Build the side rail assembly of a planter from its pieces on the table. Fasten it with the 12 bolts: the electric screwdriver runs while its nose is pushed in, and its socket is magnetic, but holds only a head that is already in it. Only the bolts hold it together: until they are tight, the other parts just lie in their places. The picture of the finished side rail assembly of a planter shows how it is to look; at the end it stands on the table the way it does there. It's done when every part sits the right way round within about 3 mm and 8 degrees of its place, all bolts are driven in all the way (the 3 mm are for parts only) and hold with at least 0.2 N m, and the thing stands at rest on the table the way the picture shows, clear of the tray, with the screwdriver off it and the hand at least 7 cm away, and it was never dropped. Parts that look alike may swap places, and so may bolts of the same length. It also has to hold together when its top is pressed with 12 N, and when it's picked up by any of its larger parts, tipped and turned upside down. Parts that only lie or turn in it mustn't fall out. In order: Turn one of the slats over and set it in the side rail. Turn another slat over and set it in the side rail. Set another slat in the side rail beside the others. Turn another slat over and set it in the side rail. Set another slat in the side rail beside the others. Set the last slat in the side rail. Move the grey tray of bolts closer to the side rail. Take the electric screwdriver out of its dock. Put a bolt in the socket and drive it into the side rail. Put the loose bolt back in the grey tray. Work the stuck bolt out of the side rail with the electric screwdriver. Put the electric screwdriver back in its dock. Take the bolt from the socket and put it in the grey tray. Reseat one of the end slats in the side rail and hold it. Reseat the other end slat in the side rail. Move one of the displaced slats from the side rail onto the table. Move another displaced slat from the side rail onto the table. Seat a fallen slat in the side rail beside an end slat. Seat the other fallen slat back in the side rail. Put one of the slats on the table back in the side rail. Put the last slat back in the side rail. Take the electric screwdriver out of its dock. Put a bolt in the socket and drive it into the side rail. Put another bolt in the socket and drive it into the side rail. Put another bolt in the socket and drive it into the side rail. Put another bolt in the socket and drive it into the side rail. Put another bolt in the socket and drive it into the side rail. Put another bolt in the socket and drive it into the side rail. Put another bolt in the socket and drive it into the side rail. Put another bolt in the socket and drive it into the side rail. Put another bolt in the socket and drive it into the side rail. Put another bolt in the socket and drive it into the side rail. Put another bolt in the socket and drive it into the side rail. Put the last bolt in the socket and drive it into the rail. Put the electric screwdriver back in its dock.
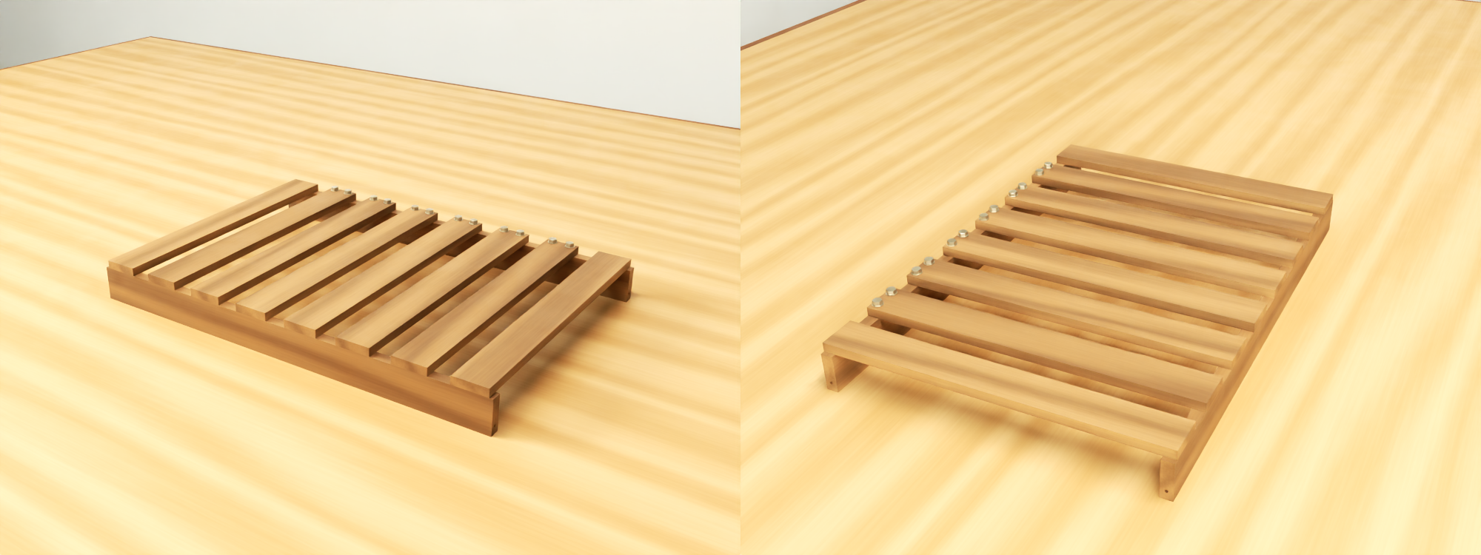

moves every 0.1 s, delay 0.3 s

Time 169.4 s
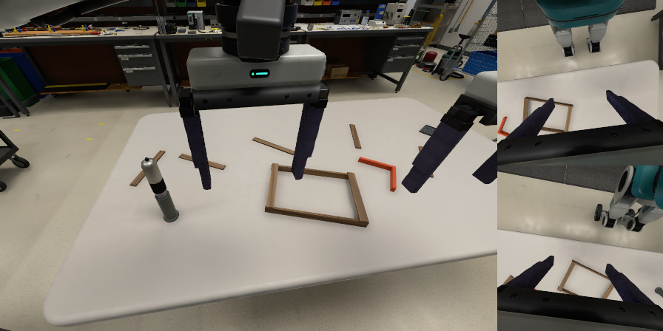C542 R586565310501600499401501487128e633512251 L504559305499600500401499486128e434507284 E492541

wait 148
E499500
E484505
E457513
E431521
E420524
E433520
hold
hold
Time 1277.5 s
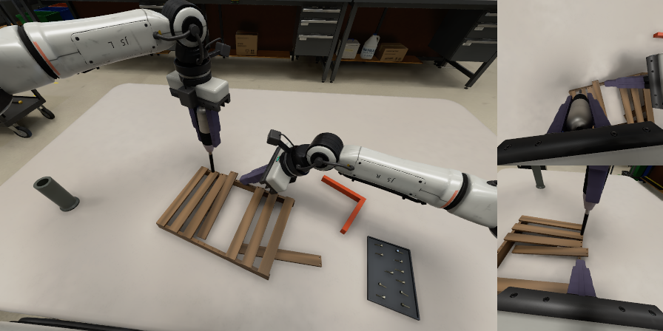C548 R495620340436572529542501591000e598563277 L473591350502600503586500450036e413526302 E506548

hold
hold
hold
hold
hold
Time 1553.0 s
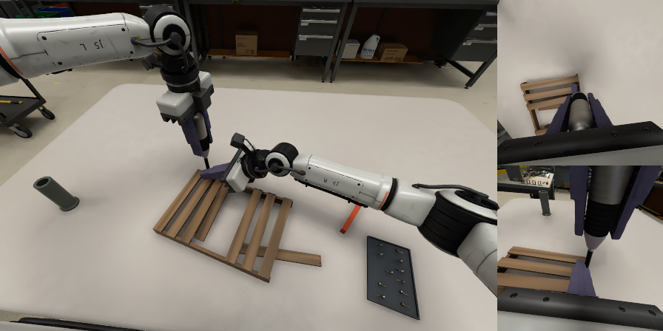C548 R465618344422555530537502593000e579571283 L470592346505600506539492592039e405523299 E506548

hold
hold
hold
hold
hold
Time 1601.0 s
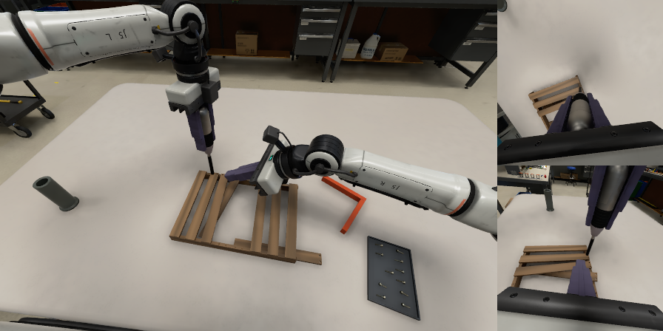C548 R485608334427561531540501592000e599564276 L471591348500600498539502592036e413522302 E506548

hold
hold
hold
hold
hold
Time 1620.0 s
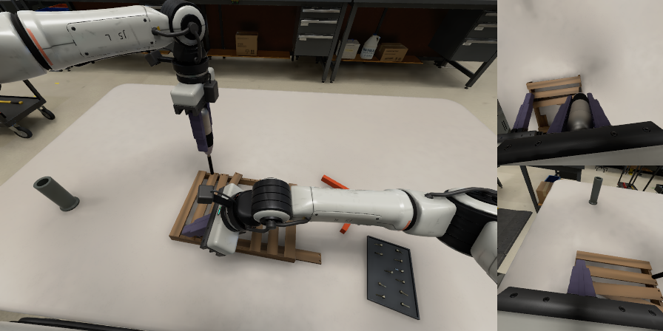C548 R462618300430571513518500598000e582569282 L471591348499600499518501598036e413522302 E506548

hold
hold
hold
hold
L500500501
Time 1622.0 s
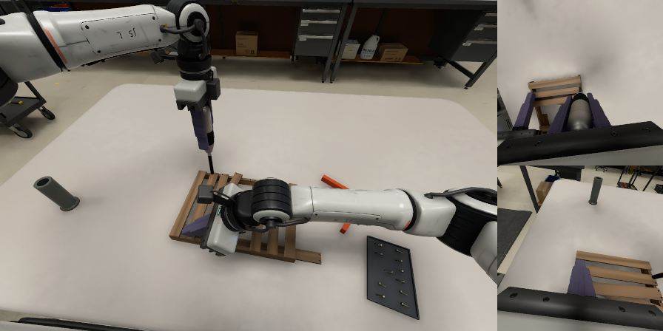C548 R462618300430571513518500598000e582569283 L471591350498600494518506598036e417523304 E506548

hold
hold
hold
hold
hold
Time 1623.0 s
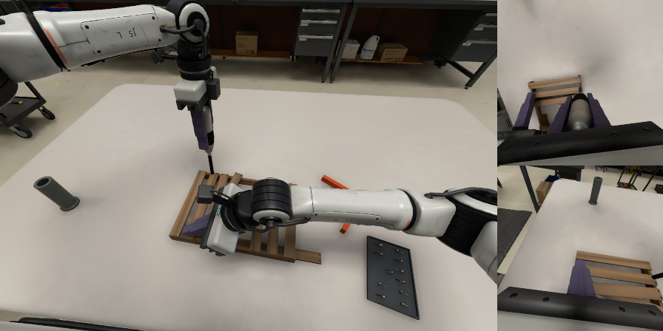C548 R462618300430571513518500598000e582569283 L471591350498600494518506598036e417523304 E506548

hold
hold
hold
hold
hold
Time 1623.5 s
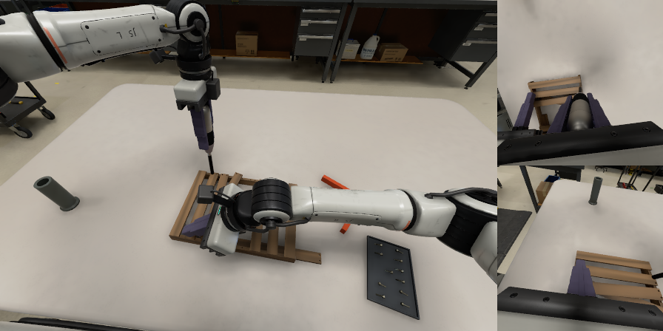C548 R462618300430571513518500598000e582569282 L471591350498600494518506598036e417523304 E506548

hold
hold
hold
hold
hold
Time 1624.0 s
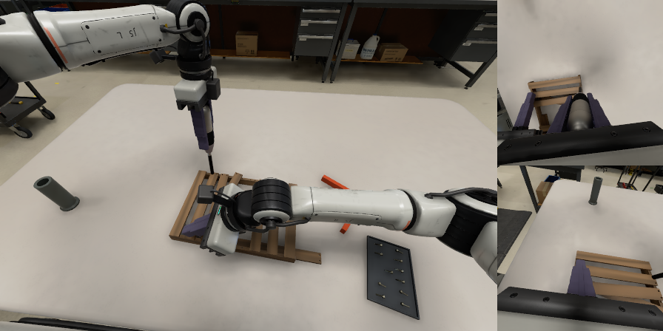C548 R462618300430571513518500598000e582569282 L471591350498600495518506598036e417523304 E506548

hold
hold
hold
hold
hold
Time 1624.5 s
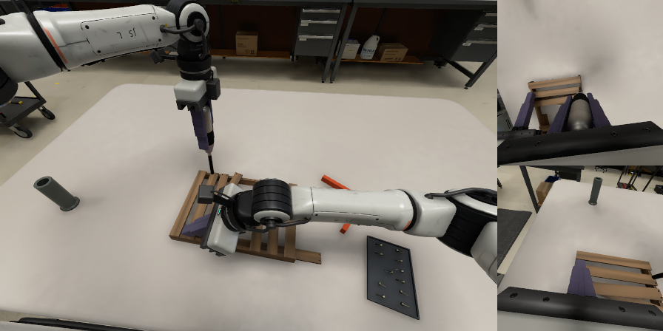C548 R462618300430570513518500598000e582569282 L471591350498600495518506598036e417523304 E506548

hold
hold
hold
hold
hold
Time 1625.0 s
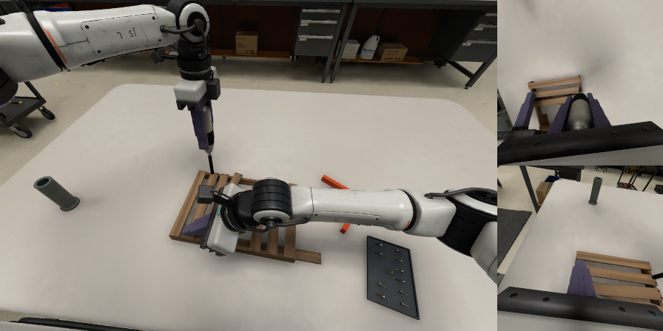C548 R462618300430570513518500598000e582569282 L471591350498600494518506598036e417523304 E506548

hold
hold
hold
hold
hold
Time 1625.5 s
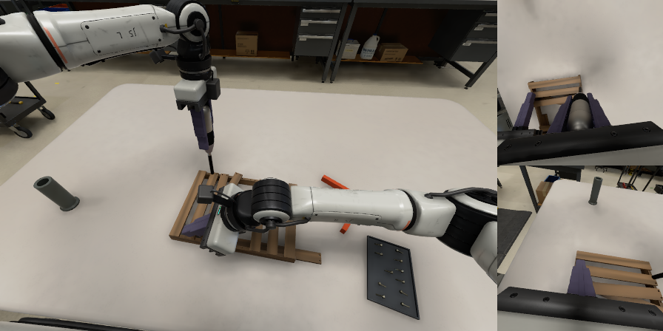C548 R462618300430570513518500598000e582569282 L471591350498600494518506598036e417523304 E506548

hold
hold
hold
R503525500 L500502505495500501500
R503526499 L501503507493500501500
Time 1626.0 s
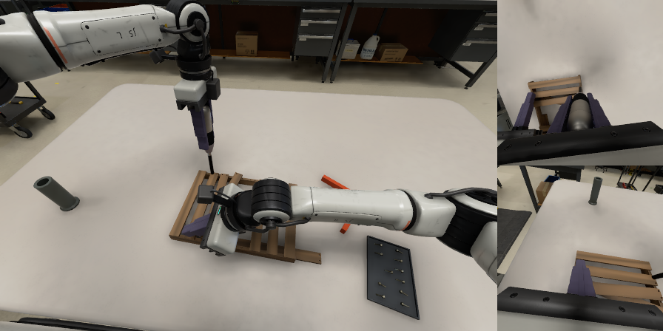C548 R462618300430570513518500598000e582569282 L471591350498600495518506598036e417523304 E506548

L501504507493500501500
hold
hold
hold
hold
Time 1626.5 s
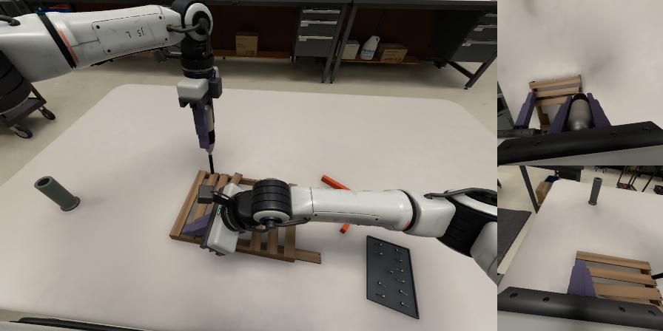C548 R462619301430570513519500598000e582570283 L472591351497600491519509598036e420523305 E506548

L500504504496499500500
hold
hold
hold
hold
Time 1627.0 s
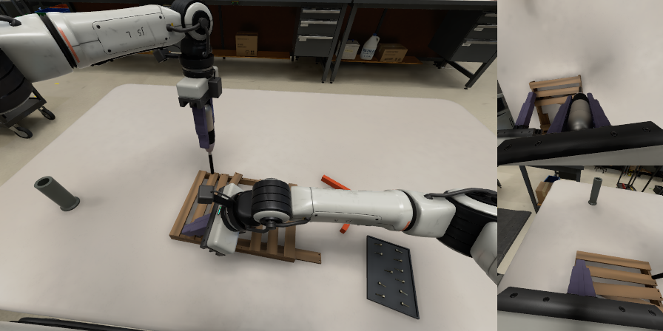C548 R462619300430570514519500598000e582570283 L472591351497600491518509598036e420523305 E506548

hold
hold
R504527499
hold
hold
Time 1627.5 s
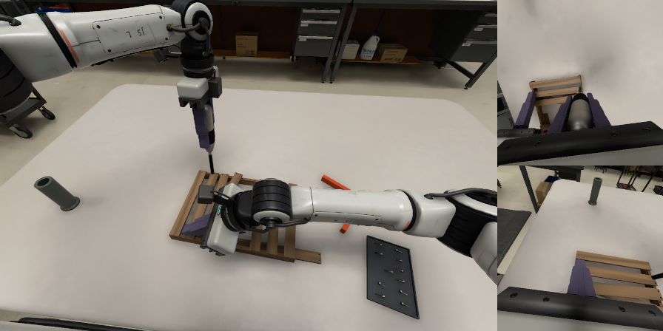C548 R462619300430570514519500598000e582570283 L472591351497600491518509598036e420523305 E506548

hold
hold
hold
hold
hold
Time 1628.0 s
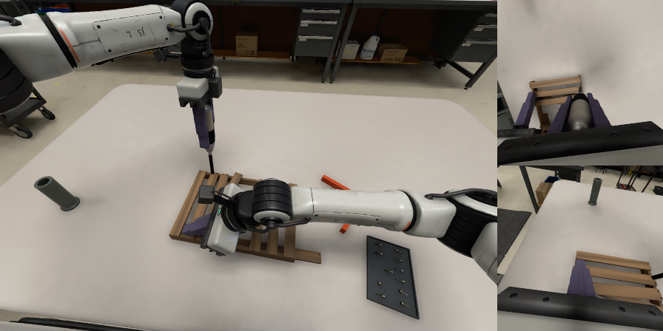C548 R462619301430570513518500598000e582570283 L472591351497600491518509598036e420523305 E506548

hold
hold
hold
hold
hold
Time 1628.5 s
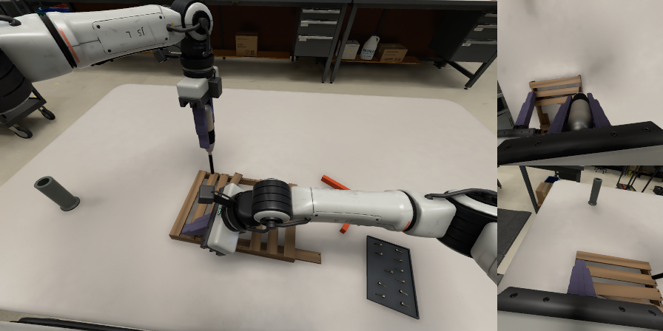C548 R462619301430570514518500598000e582570283 L472591351497600491518509598036e420523305 E506548

hold
hold
hold
hold
hold
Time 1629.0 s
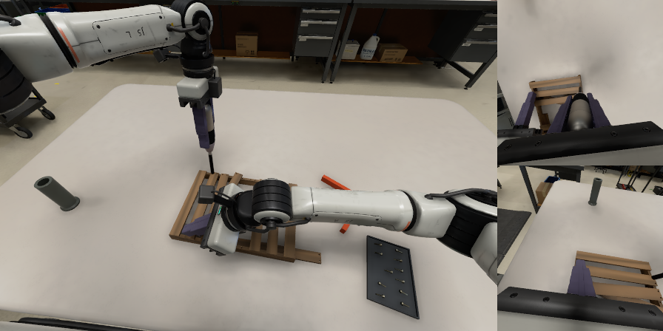C548 R462619301430570514518500598000e582570283 L472591351497600491518509598036e420523305 E506548

hold
hold
hold
hold
hold
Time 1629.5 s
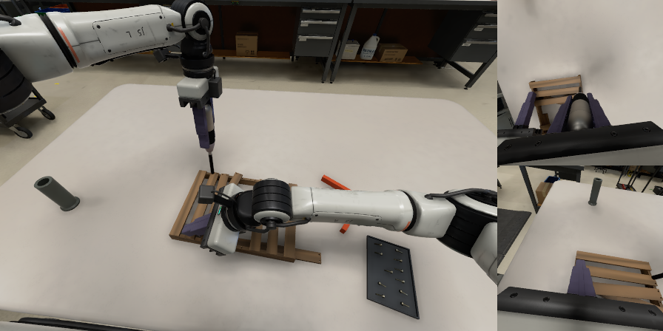C548 R462619301430570514518500598000e582570283 L472591351497600491518509598036e420523305 E506548

hold
hold
hold
hold
hold
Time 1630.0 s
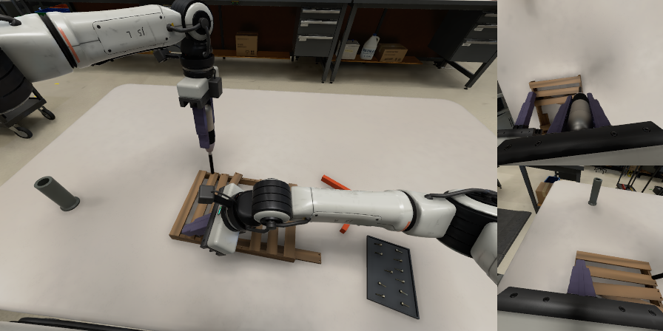C548 R462619301430570514518500598000e582570283 L472591351497600492518509598036e420523305 E506548

hold
hold
hold
hold
hold
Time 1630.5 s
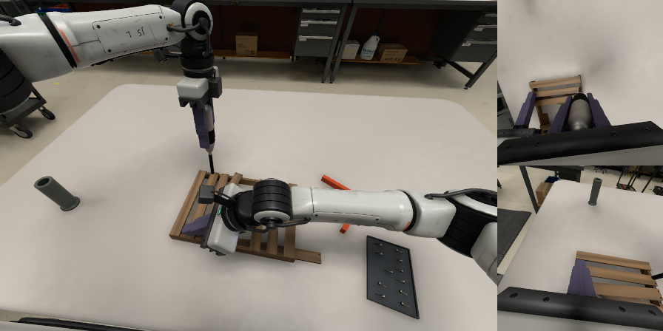C548 R462619301430570514519500598000e582570283 L472591351497600491518509598036e420523305 E506548

hold
hold
hold
hold
hold
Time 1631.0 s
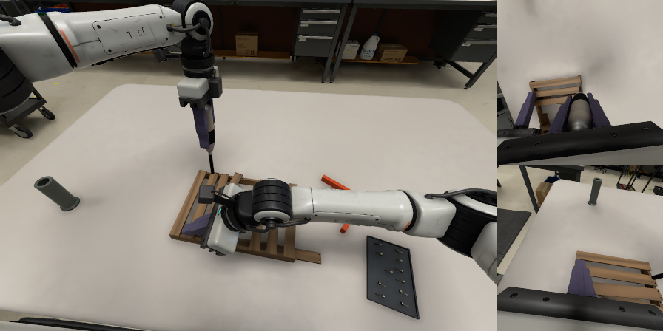C548 R462619301430570514519500598000e582570283 L472591351497600491518509598036e420523305 E506548

hold
hold
hold
hold
hold
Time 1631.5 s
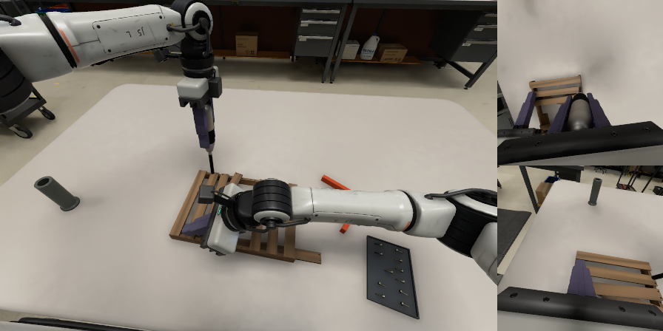C548 R462619301430570514519500598000e582570283 L472591351497600491518509598036e420523305 E506548

hold
hold
hold
hold
hold
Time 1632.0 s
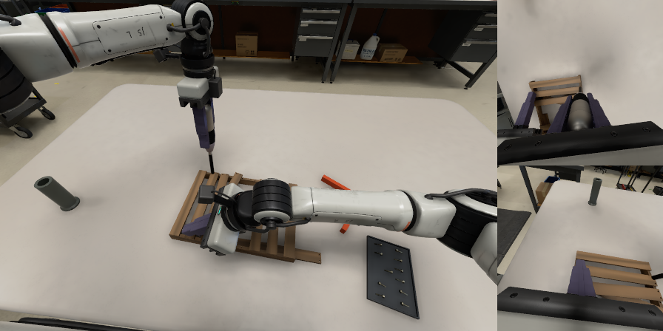C548 R462619301430570514519499598000e582570283 L472591351497600492518509598036e420523305 E506548

hold
hold
hold
hold
hold
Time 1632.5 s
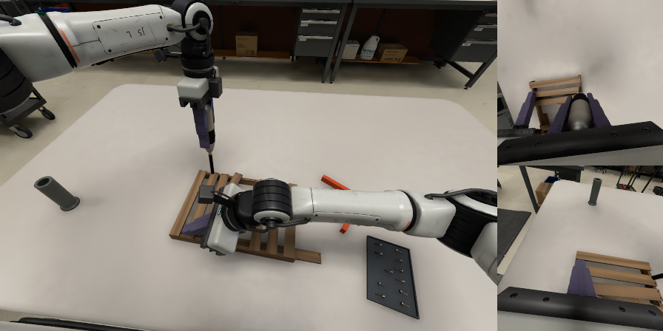C548 R462619301430570514519499598000e582570283 L472591351497600492518509598036e420523305 E506548

hold
hold
hold
hold
hold
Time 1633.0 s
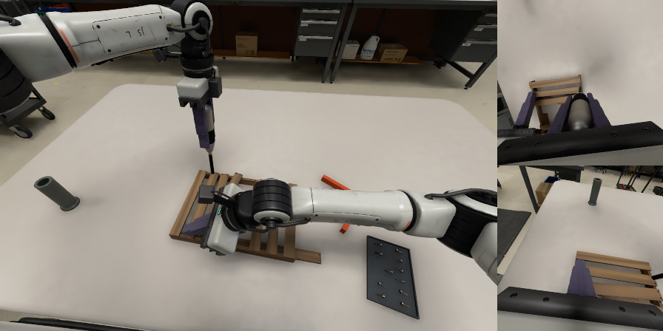C548 R462619301430570514519499598000e582570283 L472591351498600491518509598036e420523305 E506548

hold
hold
hold
hold
hold
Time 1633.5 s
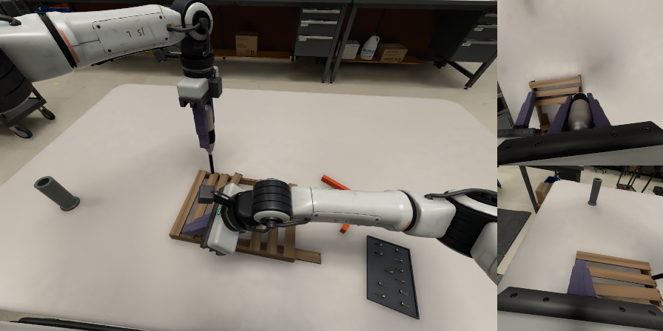C548 R462619301430570514519499598000e582570283 L472591351497600492518509598036e420523305 E506548

hold
hold
hold
hold
hold
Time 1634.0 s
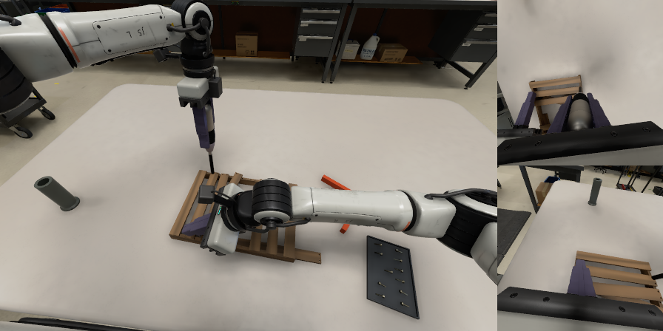C548 R462618301430570514519499598000e582570283 L472591351497600492518509598036e420523305 E506548

hold
hold
hold
hold
hold
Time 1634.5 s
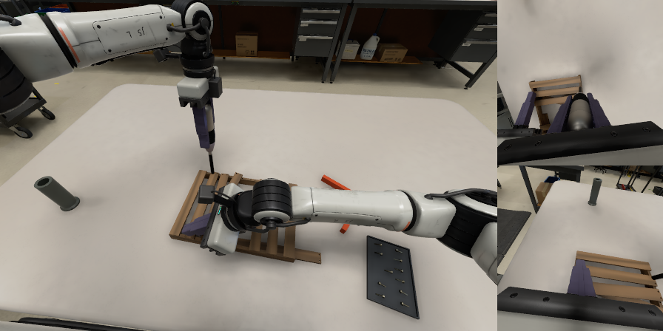C548 R462618301430570514519499598000e582570283 L472591351497600492518509598036e420523305 E506548

R504527498
L500504504
L500504505494499500500
L501505507492499501500
L500505508491500501500
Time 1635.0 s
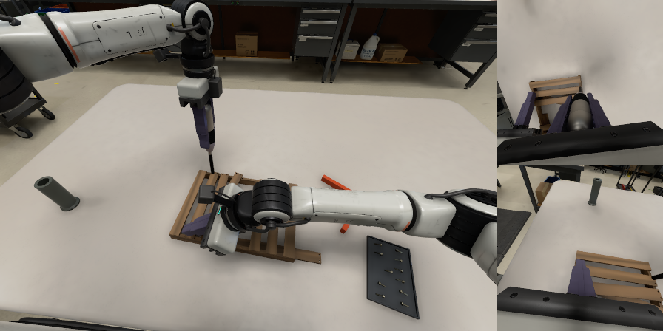C548 R462619301430570514519499598000e582570283 L472591351497600492518509598036e420523305 E506548

L500505508
L499505506493499501500
hold
hold
hold
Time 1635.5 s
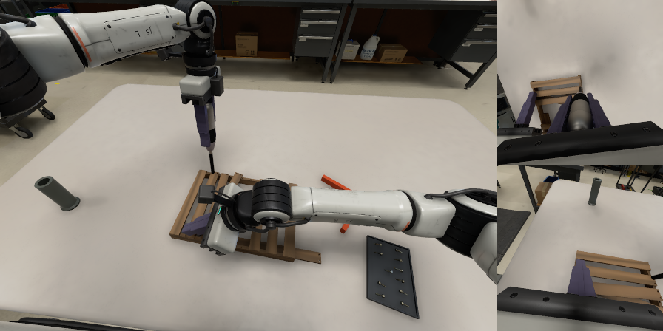C548 R462619301430570514519499598000e582570283 L472591353497599488519512597036e424524306 E506548

hold
hold
hold
hold
hold
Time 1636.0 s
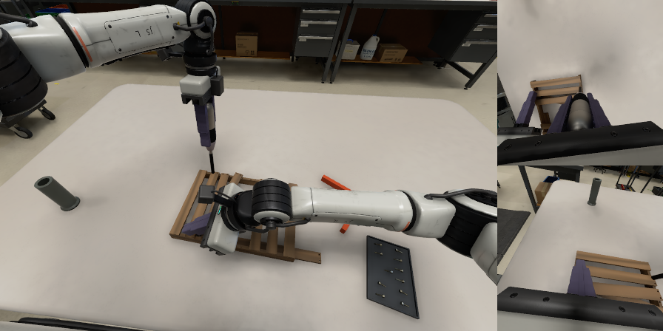C548 R462619301430570514519499598000e582570283 L472591353497599488518512598036e424524306 E506548

hold
hold
hold
hold
hold
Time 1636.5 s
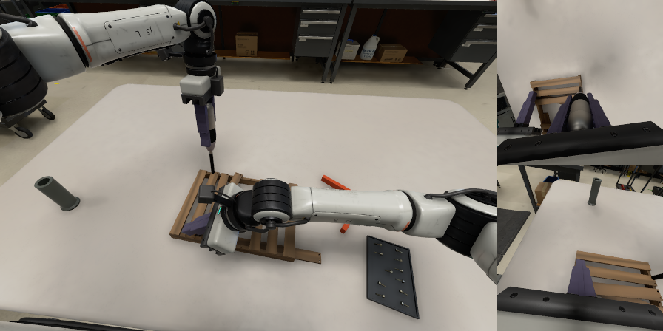C548 R462619301430570514519499598000e582570283 L472591353497599488518512598036e424524306 E506548

hold
hold
hold
hold
hold
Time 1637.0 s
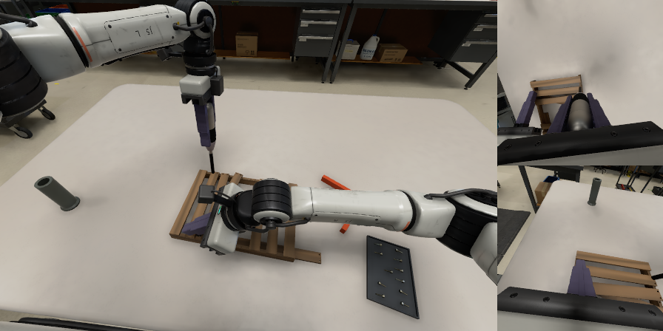C548 R462619301430570514519499598000e582570283 L472591353497599488518512598036e424524306 E506548

hold
hold
hold
hold
hold
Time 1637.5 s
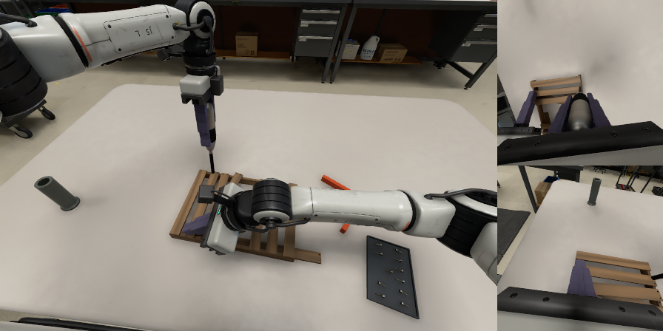C548 R462619301430570514519499598000e582570283 L472591353497599488518512598036e424524306 E506548

hold
hold
hold
hold
hold
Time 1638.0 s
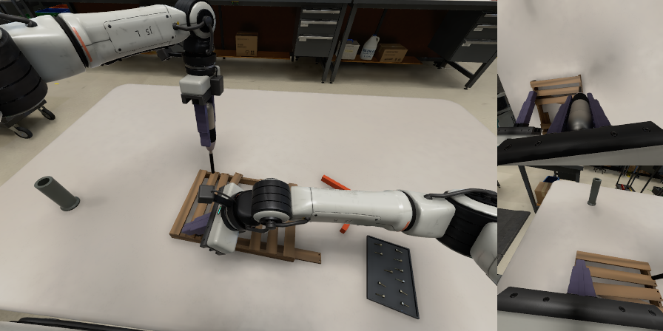C548 R462619301430570514519499598000e582570283 L472591353497599488518512598036e424524306 E506548

hold
hold
hold
hold
hold
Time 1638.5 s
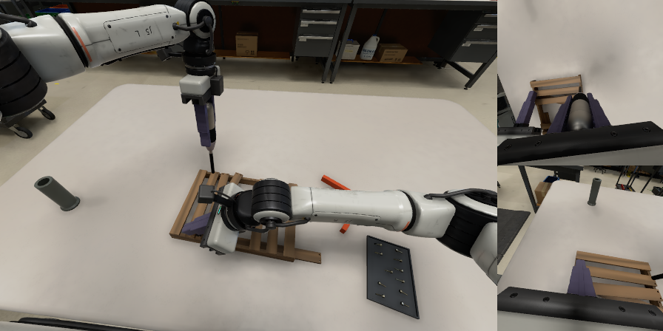C548 R462619301430570514519499598000e582570283 L472591353497599488518512598036e424524306 E506548

hold
hold
hold
hold
hold
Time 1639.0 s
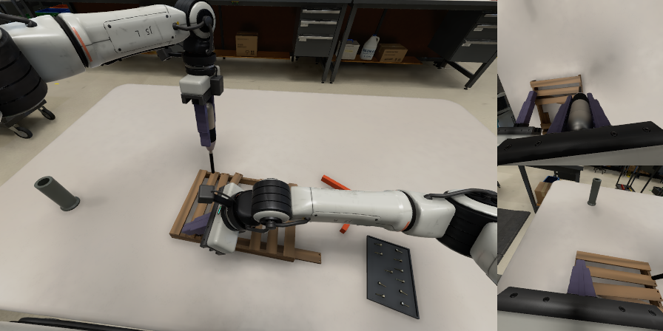C548 R462619301430570514519499598000e582570283 L472591353497599488518512598036e424524306 E506548

hold
hold
hold
hold
hold
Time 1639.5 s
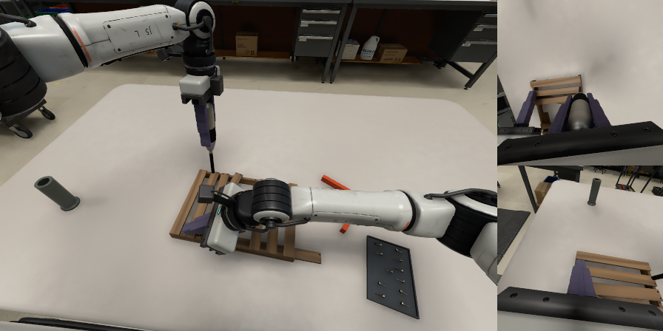C548 R462619301430570514519499598000e582570283 L472591353497599488518512598036e424524306 E506548

hold
hold
hold
hold
hold
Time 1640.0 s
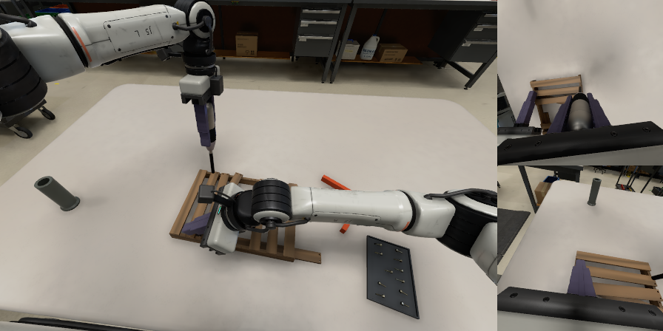C548 R462619301430570514519499598000e582570283 L472591353497599488518512598036e424524306 E506548

hold
hold
hold
hold
L499505505
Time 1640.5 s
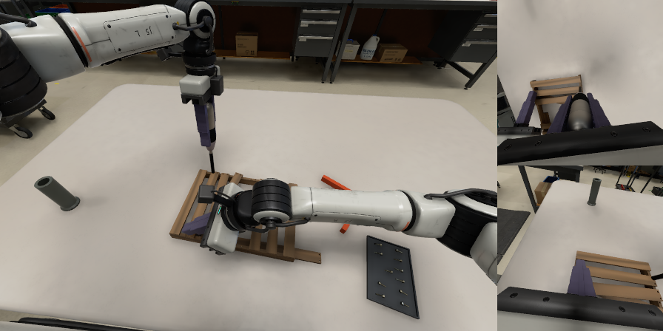C548 R462619301430570514519499598000e582570283 L472591353497599488518512598036e424524306 E506548

L499505506492500502500
L500506507490500502500
L499506508490499502500
L499506508490499502500
hold
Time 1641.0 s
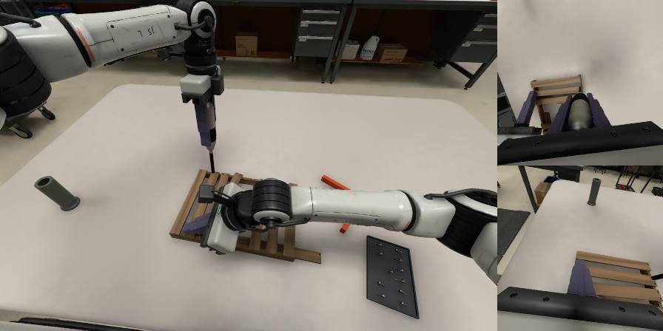C547 R462619302430570514519499598000e582570283 L472591353497599487519513597036e425524306 E506548

hold
hold
L499507504
L499506505
L499506504
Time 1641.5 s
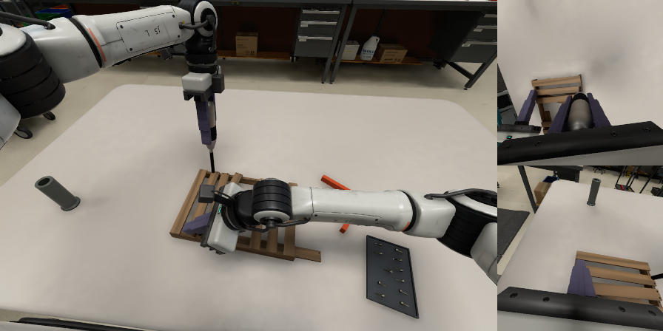C548 R463623305430570516520498598000e583575285 L474596358497599484519516597036e429530311 E506548

hold
hold
hold
hold
hold
